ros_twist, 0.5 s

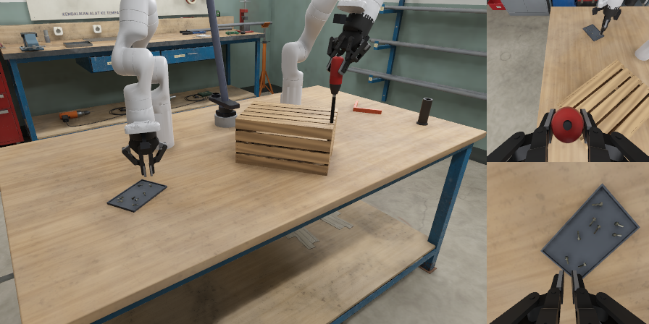R 325 -485 59, 0 0 -100, -29 -96 0, 11. L 554 41 339, 0 -53 -85, -100 0 0, 37. Camera 1245 -787 534, -73 52 -44, 58 82 0

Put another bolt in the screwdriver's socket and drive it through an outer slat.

right_twist: {linear: {x: 0.015, y: -0.002, z: -0.013}, angular: {x: 0.00, y: 0.00, z: 0.00}}
right_gripper: {position: 0.015}
left_twist: {linear: {x: 0.000, y: 0.000, z: 0.000}, angular: {x: 0.00, y: 0.00, z: 0.00}}
left_gripper: {position: 0.027}
